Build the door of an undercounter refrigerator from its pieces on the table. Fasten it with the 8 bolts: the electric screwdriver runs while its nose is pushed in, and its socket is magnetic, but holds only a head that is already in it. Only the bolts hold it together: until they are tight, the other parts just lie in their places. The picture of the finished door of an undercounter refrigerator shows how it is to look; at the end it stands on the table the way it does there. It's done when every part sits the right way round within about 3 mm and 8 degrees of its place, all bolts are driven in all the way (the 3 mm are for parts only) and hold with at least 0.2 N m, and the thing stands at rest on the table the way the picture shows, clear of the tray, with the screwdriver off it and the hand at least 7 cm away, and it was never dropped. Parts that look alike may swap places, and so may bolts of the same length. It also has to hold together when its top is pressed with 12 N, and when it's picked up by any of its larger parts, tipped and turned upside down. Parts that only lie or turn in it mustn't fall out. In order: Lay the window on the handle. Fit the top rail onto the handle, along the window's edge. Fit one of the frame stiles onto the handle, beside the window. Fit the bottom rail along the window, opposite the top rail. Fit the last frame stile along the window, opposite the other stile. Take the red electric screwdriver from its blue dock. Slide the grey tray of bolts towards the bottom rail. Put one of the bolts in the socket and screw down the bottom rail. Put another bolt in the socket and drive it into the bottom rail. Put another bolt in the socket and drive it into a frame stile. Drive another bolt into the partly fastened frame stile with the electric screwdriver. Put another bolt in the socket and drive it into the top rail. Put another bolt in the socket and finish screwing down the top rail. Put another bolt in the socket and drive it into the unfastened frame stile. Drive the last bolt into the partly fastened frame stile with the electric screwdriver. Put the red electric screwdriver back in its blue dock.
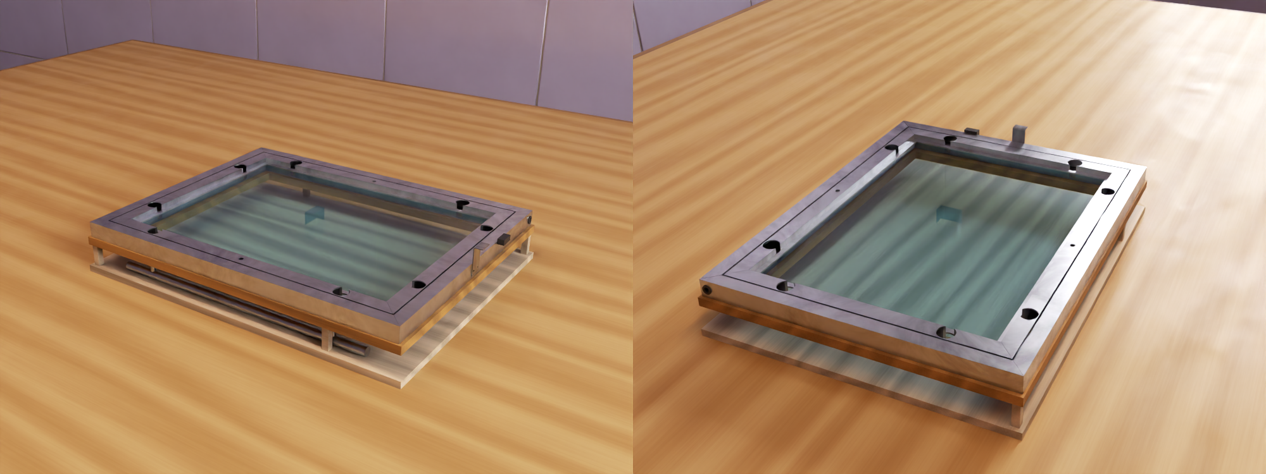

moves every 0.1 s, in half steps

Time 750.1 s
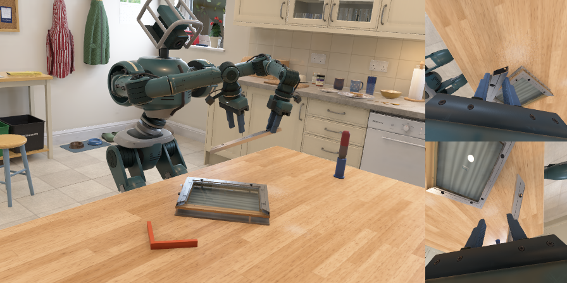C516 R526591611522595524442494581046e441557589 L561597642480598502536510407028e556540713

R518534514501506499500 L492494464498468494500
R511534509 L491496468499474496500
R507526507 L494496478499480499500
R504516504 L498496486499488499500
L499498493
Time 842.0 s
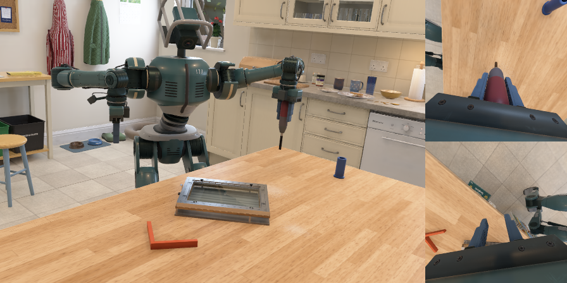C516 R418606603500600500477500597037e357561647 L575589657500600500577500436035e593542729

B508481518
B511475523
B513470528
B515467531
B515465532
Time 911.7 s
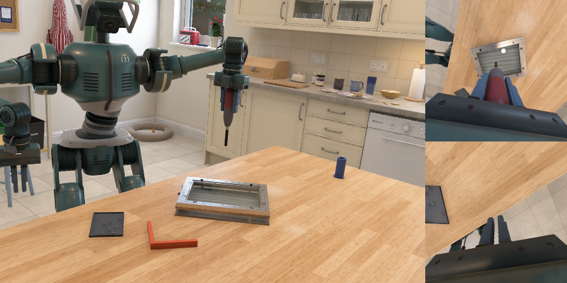C516 R369622520500600500411500455010e303554553 L515572599500600500586500450035e521526672

R506502500500490500500
R510504502500482500500
R517504504500476500500
R522506504500470500500
R522506504500466500500
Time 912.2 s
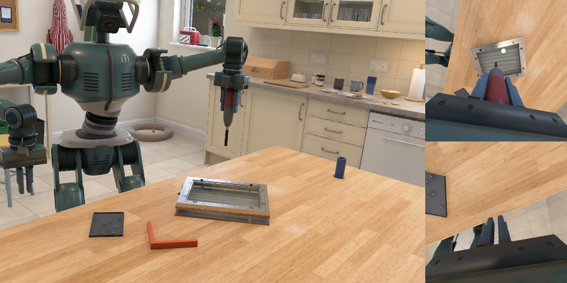C516 R374623520500600500422500438010e306555551 L516572599500600500586500450035e521526672

R524506506500462500500
R525506504500462500500
R524508503500464500500
R522508504500464500500
R522508504500464500500
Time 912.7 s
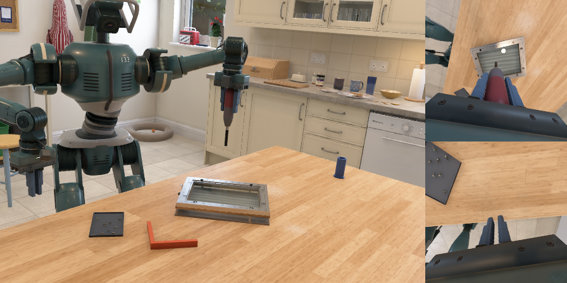C516 R380625522499600500447500415010e311556549 L515572599500600500586500450035e521526672

R522508504500462500500
R522508504501462499500
R522506504500464497500
R524504503499464499500
R525504504500464500500
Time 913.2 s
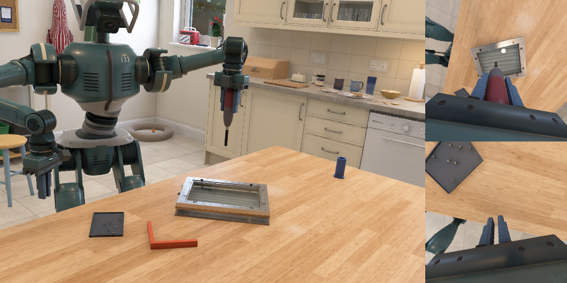C516 R386627522500600500479500402010e316557546 L515572599500600500586500450035e521526672

R524506506500464500500e523496490
R524508506500464500500
R524506503500462500500
R524508503500462500500
R522508504500464500500
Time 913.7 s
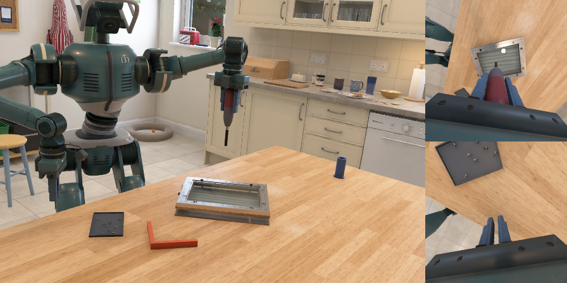C516 R392629523500600500513500401010e322557544 L516572599500600500586500450035e521526672

R524508506500464500500
R524506506500464500500
R524506506500464500500
R524506503500462500500
R524508503500462500500
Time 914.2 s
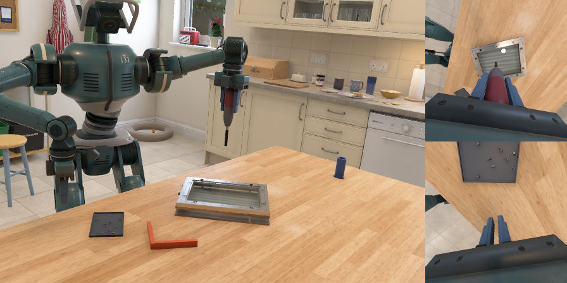C516 R399631524499600500545500411010e327559542 L515572599500600500586500449035e521526672

R524508503500464500500
R525506504501464499500
R524506503501464499500
R524506503500462500500
R522508504499462499500
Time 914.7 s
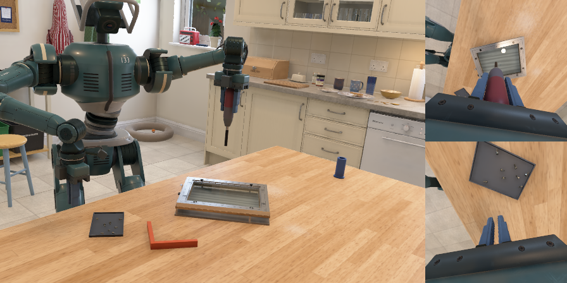C516 R405633525499600500573501431010e334560541 L515572599500600500586500449035e521526672

R522508504499464499500
R522508504500464500500
R524508506500464500500
R525508507500464500500
R527508506500464500500
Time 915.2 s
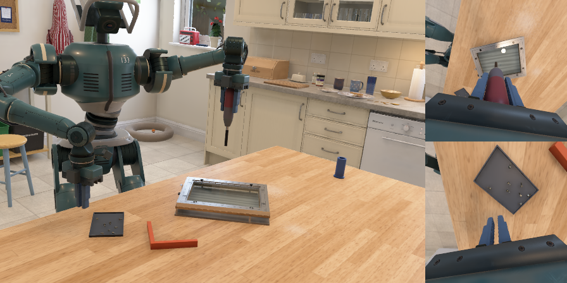C516 R412635527500600500591500459010e339561541 L515572599500600500586500450035e521526672

R527506503500462500500
R525506504500462500500
R525506504500464500500e526496499
R524506506500464500500
R524506506499464499500
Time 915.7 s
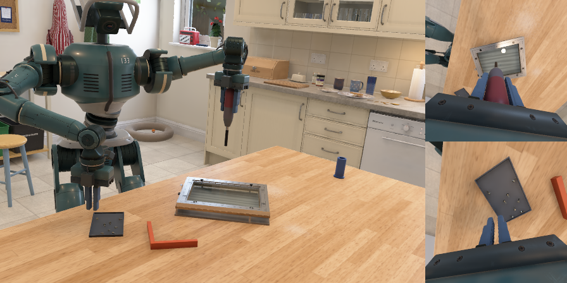C516 R418637528499600500600501492010e347561540 L516572599500600500586500450035e521527672

R522506504500464500500
R522506504500462500500
R524506503500464500500
R525508504500464500500
R521512503500468500500
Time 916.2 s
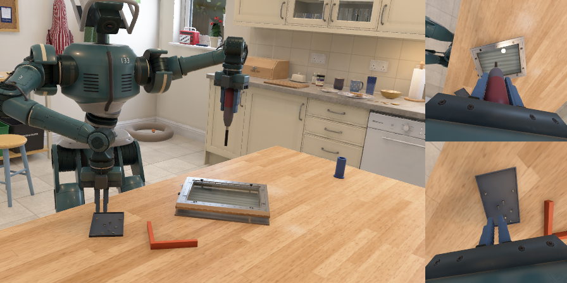C516 R425639529499600500597501525010e353563541 L515572599500600500586500450035e521527672

R517524504500474500500
R510534502499482499500
R506536500
R500530500500498500500
R500516500
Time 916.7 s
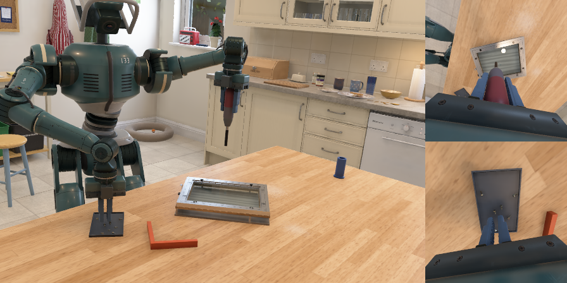C516 R427646529500600500593500535010e357567542 L515572599500600500586500449035e521527672

hold
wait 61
R500500500500500500503
R500502500500500500503
R500506500500500500497
R500510500500502500500
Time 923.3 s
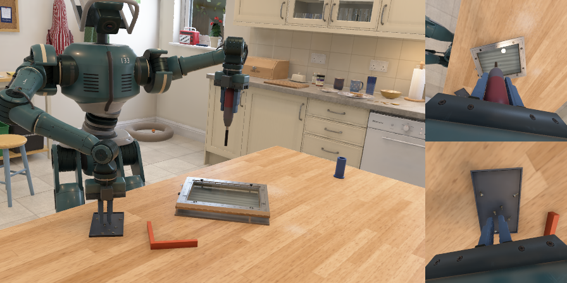C516 R427647529500600500594500535007e357567542 L515572599500600500586500450035e521527672

R500510500
R500510500
R499510499
R499512499500502497500
R500512500
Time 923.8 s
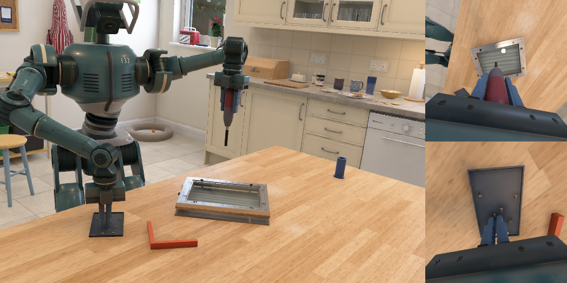C516 R427650529501600500594499534006e357569543 L516572599500600500586500450035e521527672

R499510501500500500500
R500508503
R499506501
R500504500
R500504500
R500506500
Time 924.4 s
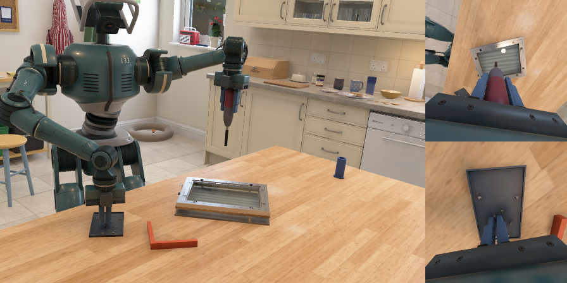C516 R427652529500600500594500534006e358570543 L515572599500600500586500449035e521527672

R500500500
hold
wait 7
R500500500500500500494
hold
hold
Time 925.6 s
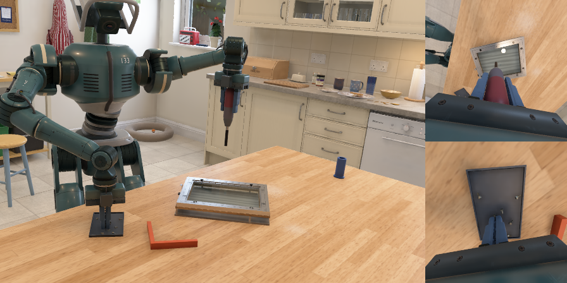C516 R426652529500600500594500534002e358570543 L515572599500600500586500450035e521527672

hold
hold
R499500501
hold
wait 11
R500496500
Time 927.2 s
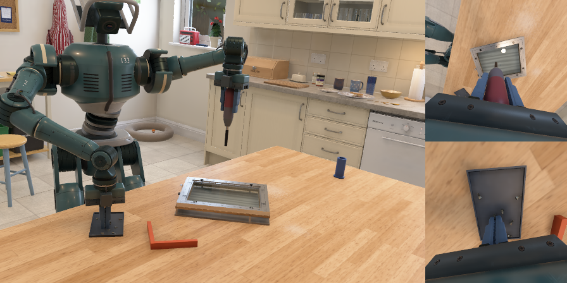C516 R426652529500600500594500534002e357570543 L515572599500600500586500450035e521527672

R500486500
R501474501501504499500
R504464507503512497500
R506464513507522496500
R509474516509528495500
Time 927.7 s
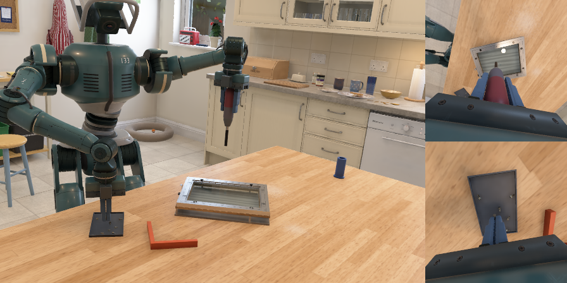C516 R427645531502600502597497526002e356567542 L515572599500600500586500450035e521527672

R509486516510532494500
R510490518510534494500
R512492519512536495500 L497498497
R512490519510534494500 L495502494497504503500
R510490518510534494500 L487508485495508507500
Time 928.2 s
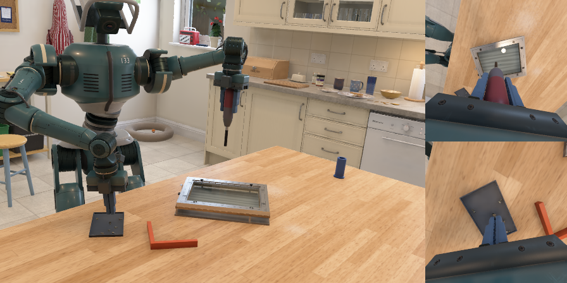C516 R430642535509599510599491495002e353568542 L515572598499600499586500449035e521527672

R512490516510534494500 L477514477492514512500
R512490516510534494500 L469520466489520515500
R512492516510534494500 L466524458486524518500
R512492516510534494500 L460526455486526518500
R512490516510534494500 L459526454485526519500
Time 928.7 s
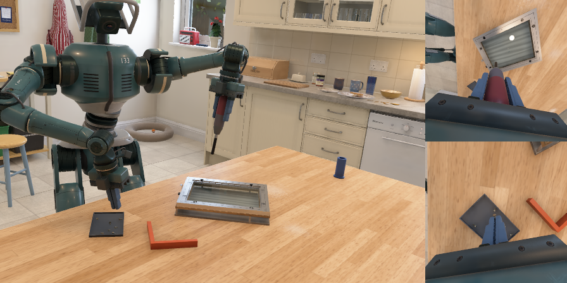C516 R433640540519597515592488463002e350569542 L507578589485598491574505433035e522530668

R513490518510534494500 L459526454486526520500
R513490518510534494500 L460526455486526520500
R513492518510534494500 L459526456486526520500e500514470
R512490516510534494500 L459526459483526520500
R510490515510534494500 L459526459483526520500
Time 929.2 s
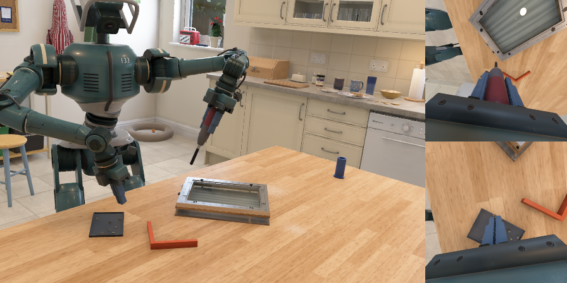C516 R437637544530594516575487435002e347570542 L496586577464592485555508417035e522534660

R513490515510534494500 L461524459486526520500
R513490515510534494500 L461524459486526520500
R512488516510534494500 L461524459485526519500
R512488516510534494500 L461526459485526519500
R512490513510534494500 L460526458486526520500
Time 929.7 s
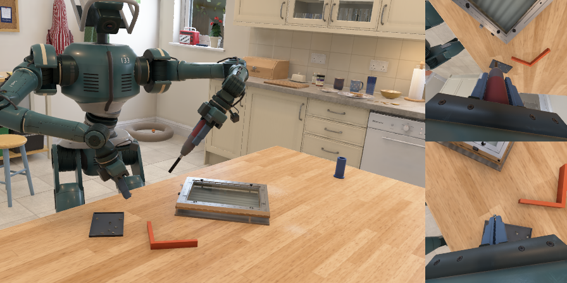C516 R440634548540591514551491414002e344571543 L486593566444582485532504405035e521543649

R512490513510534494500 L460528461486526520500e485532449
R510490515510534494500e494498500 L461526462486524518500
R511490512510532494500 L464524468488518513500
R509490510509530495500 L464524478492512509500
R506496513507524496500 L469530490497506505500
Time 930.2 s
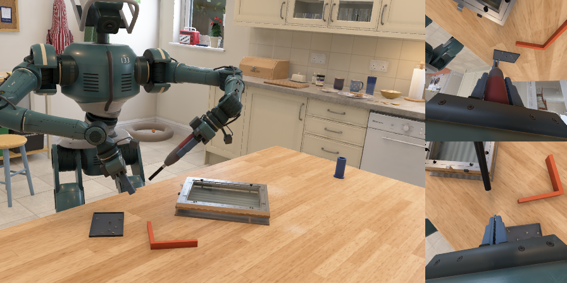C516 R443632552548587509523497403002e342572543 L476601557431571489513497401035e517550637

R505494506506516498500 L476520494
R501496504504508499500 L483514499
R500498503501504499500
hold
hold
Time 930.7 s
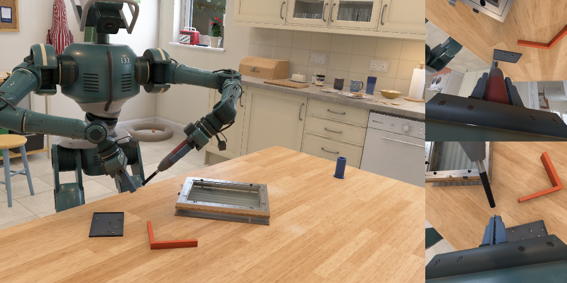C516 R443631553550586507514500401002e342573543 L472604557430571489513497401035e516552636

hold
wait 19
L497500500
L492502499
L487506501
R500500500 L487508501
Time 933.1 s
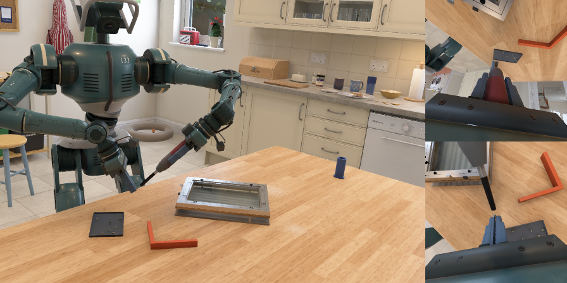C516 R443631553550586507515500401002e342573543 L470605556430571489513497401035e516552636

L489506499
R500498500 L492504499
L494502500
hold
L497500500
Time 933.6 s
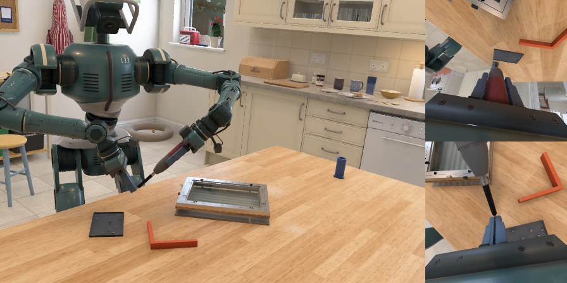C516 R443631553550586507515500401002e342573543 L468606556430571489513497401035e516553635

hold
L497500500
hold
L500500500
L499500501
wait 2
L499500499
